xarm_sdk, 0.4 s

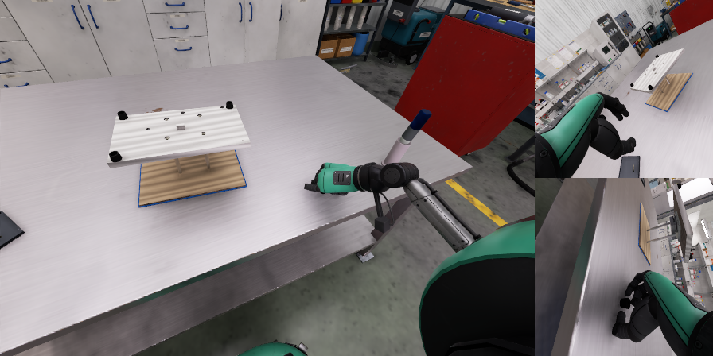R 445 -376 -1, 44 -25 -87, 50 87 1, 18, tips 17 24 106, 17 70 108, 6 44 74, -10 40 66, -21 39 60. L 455 276 253, 28 -20 -94, -77 54 -34, 42, tips 15 -19 124, 24 -75 126, 7 -75 125, -10 -40 66, -21 -39 59. Base. Head -24 39. Camera 151 -35 493, 59 -32 -74, -40 -91 7
right.set_servo_cartesian([445.4, -376.3, -0.7, 179.6, 30.1, 149.8])
right.set_gripper_position(161)
right.move_thumb(16.9, 23.6, 106.3)
right.move_index(16.9, 69.8, 107.6)
right.move_middle(6.1, 43.8, 74.2)
right.move_ring(-9.5, 39.9, 66.2)
right.move_little(-21.5, 39.4, 60.0)
left.set_servo_cartesian([454.9, 275.6, 252.9, -160.1, -0.2, -124.8])
left.set_gripper_position(368)
left.move_thumb(15.3, -18.5, 123.9)
left.move_index(23.6, -75.1, 125.5)
left.move_middle(6.7, -75.0, 125.2)
left.move_ring(-9.8, -40.3, 65.6)
left.move_little(-21.2, -38.8, 59.2)
base.move(0.0, 0.0, 0.0)
head.move(-24.3, 39.0)

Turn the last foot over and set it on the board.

right.set_servo_cartesian([445.5, -376.7, -2.2, 179.7, 30.0, 149.9])
right.set_gripper_position(125)
right.move_thumb(17.0, 27.6, 106.4)
right.move_index(16.9, 65.8, 107.5)
right.move_middle(6.1, 43.8, 74.3)
right.move_little(-21.4, 39.4, 60.1)
left.set_servo_cartesian([455.1, 275.8, 253.3, -160.1, -0.2, -124.8])
left.set_gripper_position(366)
left.move_thumb(15.3, -18.4, 123.9)
left.move_middle(6.7, -74.2, 125.3)
left.move_ring(-9.8, -40.3, 65.7)
left.move_little(-21.2, -38.8, 59.3)
